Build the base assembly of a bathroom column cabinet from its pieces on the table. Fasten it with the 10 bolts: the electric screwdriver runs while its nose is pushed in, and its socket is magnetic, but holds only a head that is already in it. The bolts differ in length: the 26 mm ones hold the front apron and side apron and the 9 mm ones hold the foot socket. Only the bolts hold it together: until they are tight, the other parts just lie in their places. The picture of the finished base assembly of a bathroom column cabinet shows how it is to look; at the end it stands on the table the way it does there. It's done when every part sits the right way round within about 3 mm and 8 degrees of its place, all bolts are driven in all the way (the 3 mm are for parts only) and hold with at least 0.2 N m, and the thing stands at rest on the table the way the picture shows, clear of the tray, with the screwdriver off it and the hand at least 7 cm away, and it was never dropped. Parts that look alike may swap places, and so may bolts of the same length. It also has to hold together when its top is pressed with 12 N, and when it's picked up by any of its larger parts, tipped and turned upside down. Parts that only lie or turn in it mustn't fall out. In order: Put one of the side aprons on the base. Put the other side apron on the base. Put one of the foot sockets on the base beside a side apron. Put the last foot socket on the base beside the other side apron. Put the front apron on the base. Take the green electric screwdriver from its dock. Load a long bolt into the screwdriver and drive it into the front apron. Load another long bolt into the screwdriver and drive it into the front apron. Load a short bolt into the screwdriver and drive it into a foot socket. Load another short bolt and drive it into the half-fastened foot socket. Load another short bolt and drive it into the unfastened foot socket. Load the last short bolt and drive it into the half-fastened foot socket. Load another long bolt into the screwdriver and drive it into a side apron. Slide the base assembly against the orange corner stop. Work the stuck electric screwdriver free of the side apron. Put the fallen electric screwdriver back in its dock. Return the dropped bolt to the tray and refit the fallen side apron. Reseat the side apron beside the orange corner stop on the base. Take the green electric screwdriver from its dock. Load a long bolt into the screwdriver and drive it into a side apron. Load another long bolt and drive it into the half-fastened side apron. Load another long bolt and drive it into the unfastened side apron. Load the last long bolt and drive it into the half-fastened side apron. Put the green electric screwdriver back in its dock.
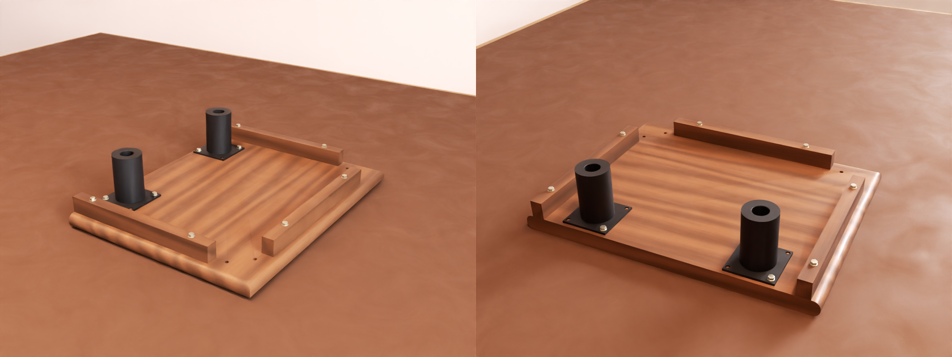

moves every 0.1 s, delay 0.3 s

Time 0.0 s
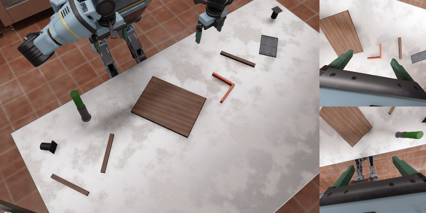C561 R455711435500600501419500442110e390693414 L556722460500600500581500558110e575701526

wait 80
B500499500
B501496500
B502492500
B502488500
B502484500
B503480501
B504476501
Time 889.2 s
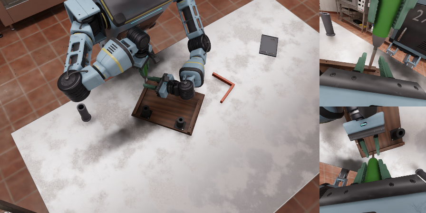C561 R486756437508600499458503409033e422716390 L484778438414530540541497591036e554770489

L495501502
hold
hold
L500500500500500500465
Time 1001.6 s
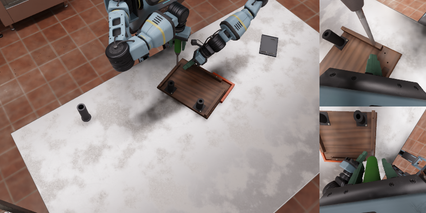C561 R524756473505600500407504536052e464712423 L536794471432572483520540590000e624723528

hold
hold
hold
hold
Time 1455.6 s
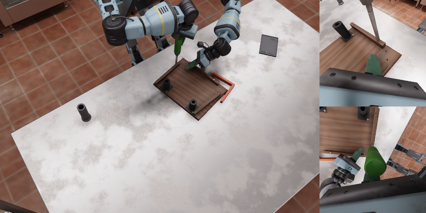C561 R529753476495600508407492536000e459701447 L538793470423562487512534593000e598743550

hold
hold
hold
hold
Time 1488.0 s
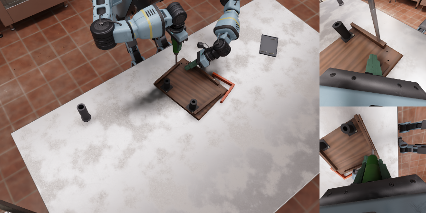C561 R523755472507600507431500572033e447704444 L538794470422562486511535593000e597743550

R502501497500459501500
R503501498498459502500e511498502
R504501498497460502500
R503500498498459501500
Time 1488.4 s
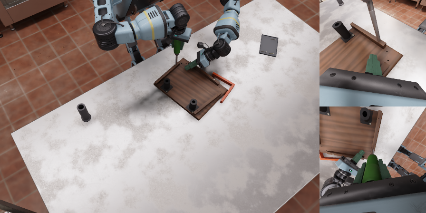C561 R525755472503600509402501518033e450707444 L538794470422562486511535593000e597743550

R503500498497459500500
R504500499497460500500
R504501499498460500500
R504500500497459499500e508496502
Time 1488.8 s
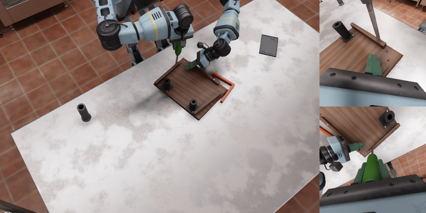C561 R526755472497600509410501456033e454707445 L538794470422561486511535593000e597743550

R504500500498467498500
R503500498499484499500
R503500498
R503500498498500497500
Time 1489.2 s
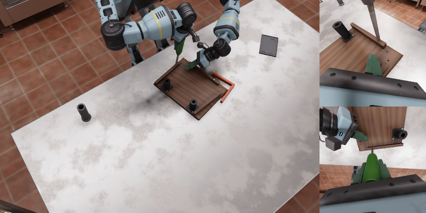C561 R526755473492600506451501413033e458707446 L538794470422561486511535593000e597743550

hold
hold
R503501497498500496500
R503500497
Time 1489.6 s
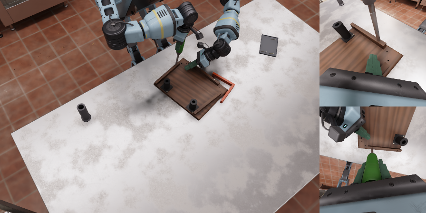C561 R526755473490599506459501409032e459707446 L538794470422561486511535593000e597743550

hold
R503500498498501496518
R503501498
hold
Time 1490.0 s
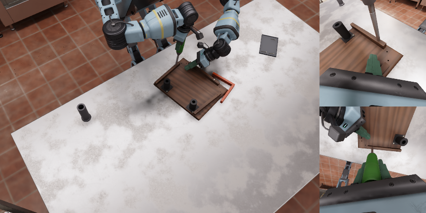C561 R526755473490599506459501409033e459707446 L538794470422561486511535593000e597743550

hold
R501501499
hold
hold
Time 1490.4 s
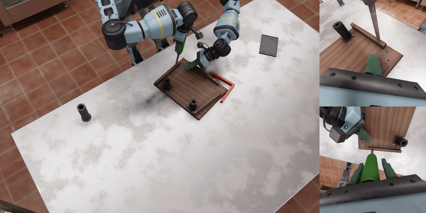C561 R527755473493600504459501409050e458707446 L538794470422561486511535593000e597743550

hold
hold
hold
hold
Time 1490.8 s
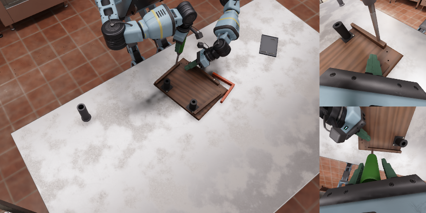C561 R527755473494600504459501409050e458707446 L538794470422561486511535593000e597743550

hold
hold
hold
hold
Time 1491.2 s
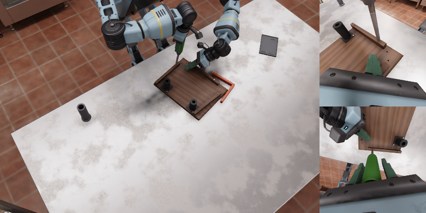C561 R527755473494600504459501409050e458707446 L538794470422561486511535593000e597743550

hold
hold
hold
hold
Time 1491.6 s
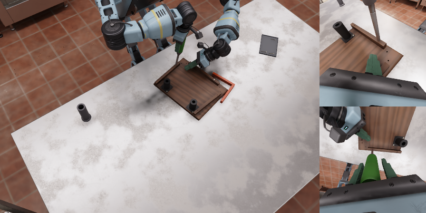C561 R527755473494600504459501409050e458707446 L538794470422561486511535593000e597743550

hold
hold
hold
R501501499500502500500
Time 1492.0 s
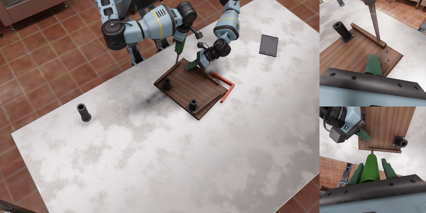C561 R527755473494600504459501409050e458707446 L538794470422561486511535593000e597743550

R501500499499517501500
R501500499498535501500
R501501499497544501500
R500501499497545502500e499494500
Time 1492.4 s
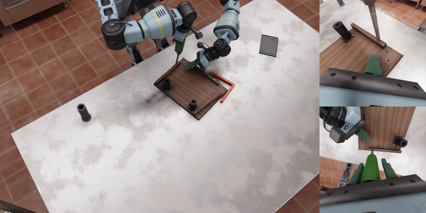C561 R527755473494600504454501411050e458707446 L538794470422561486511535593000e597743550

R501501499498545502500
R501501499498545501500
R501501499497545501500
R501501499497545501500
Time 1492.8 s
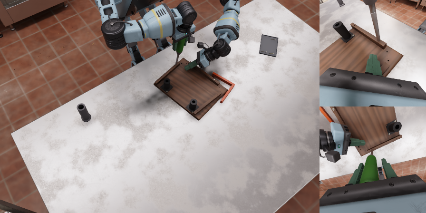C561 R527755473493600503410495458050e458705446 L538794470422561486511535593000e597743550

R501501499497546501500e500493501
R501500499498546501500
R502500499498545501500
R501502499498545502500
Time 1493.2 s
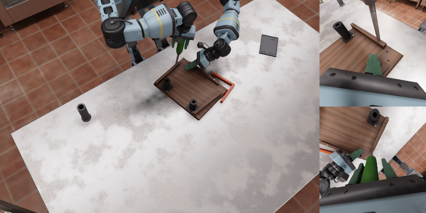C561 R527755473494600503404493525050e457703446 L538794470422561486511536593000e597743550

R501501499497545502500e500493501
R500500499497545501500 Le501504500
R501500499497545501500e499494500
R500501499498546502500
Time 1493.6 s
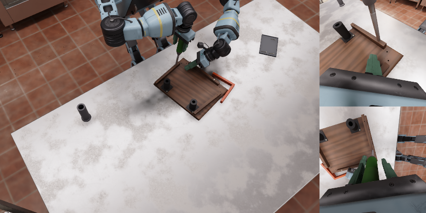C561 R527755473493600504443493582050e458701446 L538794470422561486511535593000e597742550

R501498499497546501500
R501501499497543501500
R501501500498527501500
R501501500500510500460
